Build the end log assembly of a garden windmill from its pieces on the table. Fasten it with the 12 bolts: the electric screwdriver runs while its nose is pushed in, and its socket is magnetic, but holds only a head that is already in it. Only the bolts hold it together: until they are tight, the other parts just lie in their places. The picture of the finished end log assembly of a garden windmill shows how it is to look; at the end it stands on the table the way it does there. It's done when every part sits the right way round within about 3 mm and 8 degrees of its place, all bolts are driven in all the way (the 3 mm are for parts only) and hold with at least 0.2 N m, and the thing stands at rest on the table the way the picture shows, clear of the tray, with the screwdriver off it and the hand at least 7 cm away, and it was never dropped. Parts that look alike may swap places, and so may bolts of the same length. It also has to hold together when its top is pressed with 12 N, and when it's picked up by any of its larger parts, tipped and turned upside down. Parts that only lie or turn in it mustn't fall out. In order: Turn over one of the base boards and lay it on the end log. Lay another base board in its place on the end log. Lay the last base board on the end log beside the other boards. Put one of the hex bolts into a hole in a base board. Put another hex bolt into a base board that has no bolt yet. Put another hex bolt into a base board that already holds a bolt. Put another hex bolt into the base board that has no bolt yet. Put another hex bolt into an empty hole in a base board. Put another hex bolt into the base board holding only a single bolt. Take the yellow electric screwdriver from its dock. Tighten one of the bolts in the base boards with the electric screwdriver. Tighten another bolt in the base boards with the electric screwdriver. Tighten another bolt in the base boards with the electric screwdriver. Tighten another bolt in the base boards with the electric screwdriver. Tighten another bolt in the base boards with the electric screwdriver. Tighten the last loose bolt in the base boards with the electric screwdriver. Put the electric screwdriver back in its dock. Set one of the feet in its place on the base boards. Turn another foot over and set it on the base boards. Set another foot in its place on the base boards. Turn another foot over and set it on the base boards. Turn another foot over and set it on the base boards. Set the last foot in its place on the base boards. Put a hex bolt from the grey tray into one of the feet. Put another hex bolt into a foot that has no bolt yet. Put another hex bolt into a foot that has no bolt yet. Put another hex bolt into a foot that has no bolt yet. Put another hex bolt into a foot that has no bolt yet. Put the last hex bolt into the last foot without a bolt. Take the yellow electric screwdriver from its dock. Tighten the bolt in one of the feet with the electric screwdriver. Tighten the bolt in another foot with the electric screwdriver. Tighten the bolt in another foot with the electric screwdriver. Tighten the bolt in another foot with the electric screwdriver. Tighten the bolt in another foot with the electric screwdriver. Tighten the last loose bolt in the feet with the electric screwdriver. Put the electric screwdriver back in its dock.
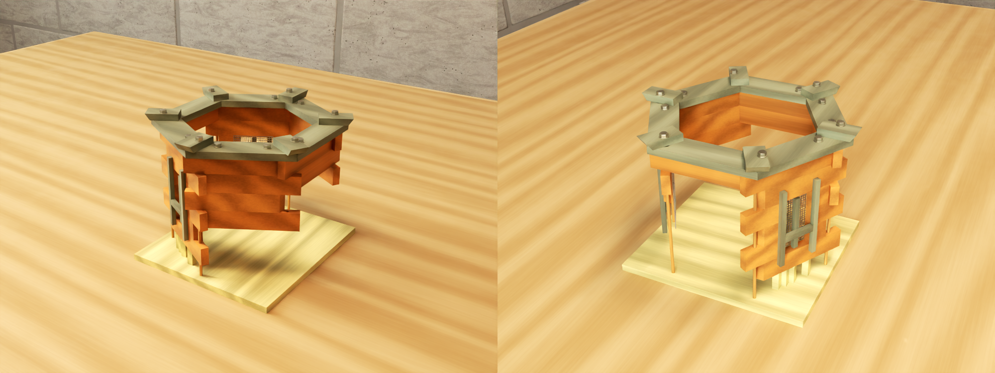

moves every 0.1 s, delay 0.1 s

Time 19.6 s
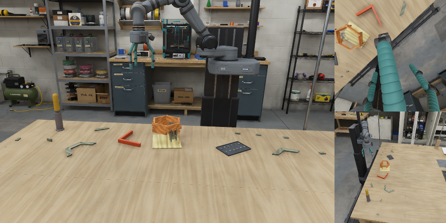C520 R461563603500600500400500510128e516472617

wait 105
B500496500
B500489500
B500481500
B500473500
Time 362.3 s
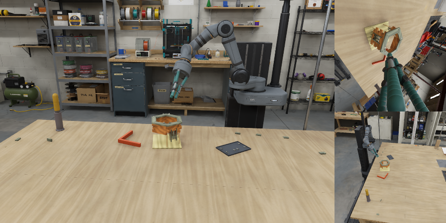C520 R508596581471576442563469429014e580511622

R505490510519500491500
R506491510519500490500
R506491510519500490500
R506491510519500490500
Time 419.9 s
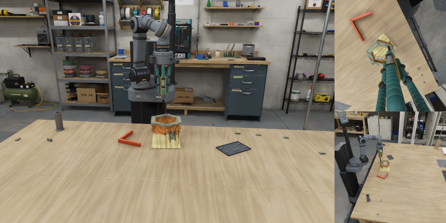C520 R494586568501600499499501600030e461506616

hold
hold
hold
hold
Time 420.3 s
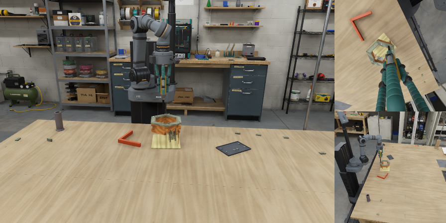C520 R494586567501600498499502600030e461506617

hold
hold
hold
hold
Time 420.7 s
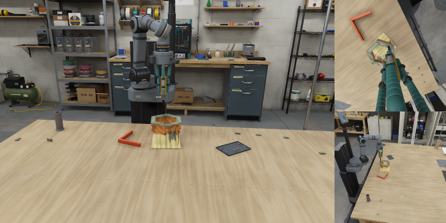C520 R495586567501600498499502600030e461506617

hold
hold
hold
hold
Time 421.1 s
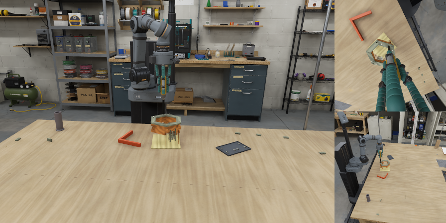C520 R495586567501600498499502600030e461506617

hold
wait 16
R499505500
R499507500
hold
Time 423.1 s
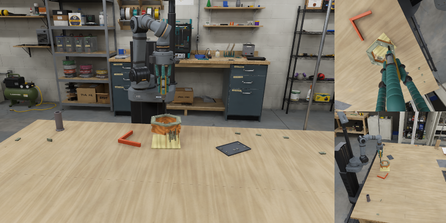C520 R494586567501600498499502600030e461506617

hold
R500508500
hold
hold
R499507500
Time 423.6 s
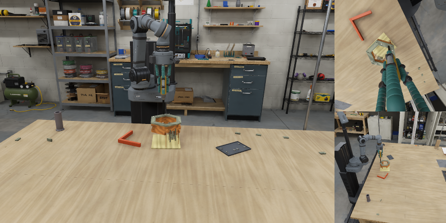C520 R494586567501600498499502600030e461506617

hold
hold
hold
hold
Re506500501
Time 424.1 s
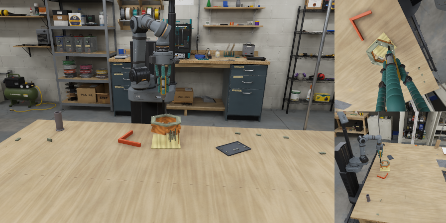C520 R494586567501600498499502600030e461506617

R499505500
R500501500
R499498500
R499498500
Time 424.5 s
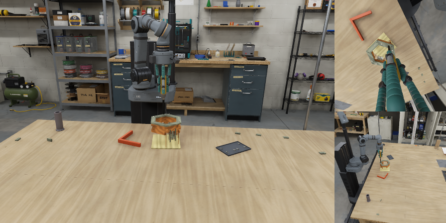C520 R495586567501600498499502600030e462506618

R499499500
R499499500
hold
hold
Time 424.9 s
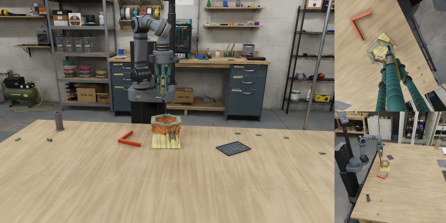C520 R494585567501600499499501600030e462506618

hold
hold
hold
R500500500
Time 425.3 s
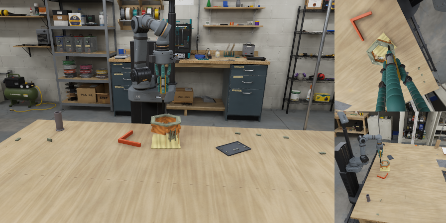C520 R494585567501600499499501600030e462506617

hold
hold
R500501500
hold
hold
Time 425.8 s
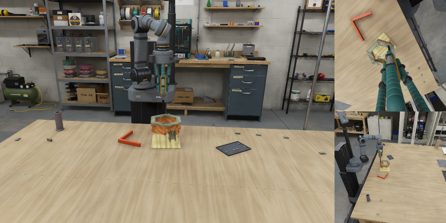C520 R494585567501600499499501600030e462506617

hold
R500503500
R500504500
hold
R501503499
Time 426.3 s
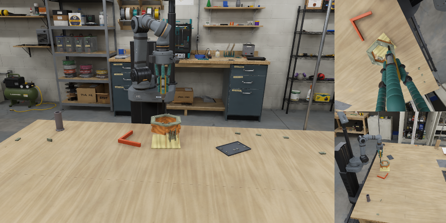C520 R494586567501600499499501600030e462506617

R500504499
R500504500
hold
R500504500
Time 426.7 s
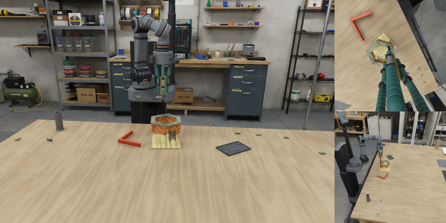C520 R494586567501600499499502600030e462506617

hold
hold
hold
R500504500
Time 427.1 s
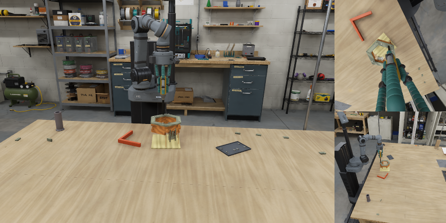C520 R494586567501600499499501600030e462506617

hold
R500504499
hold
hold
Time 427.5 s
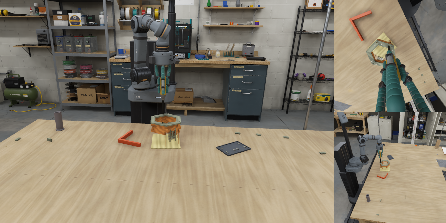C520 R494587567501600499499501600030e462506617

R500503500
R500503500
hold
R501505500
